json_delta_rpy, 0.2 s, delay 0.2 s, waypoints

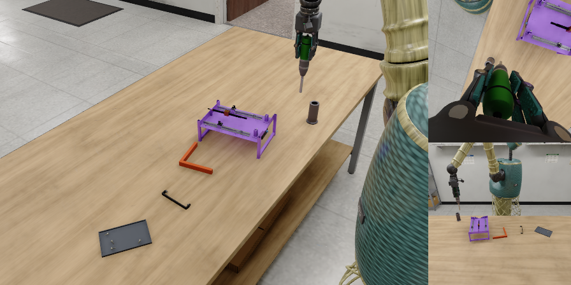R 306 -738 322, -2 -2 -100, 94 -33 -2, 35. Base. Camera 414 646 946, 14 -78 -61, -99 -15 -3

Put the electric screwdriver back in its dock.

{"arm": {"position": {"x": -50.0, "y": -22.3, "z": -20.0}, "rotation": {"roll": 0.2, "pitch": 0.4, "yaw": 0.0}, "grip": 0.23}, "base": {"forward": 0.2, "left": 0.0, "turn_left": 0.0}}
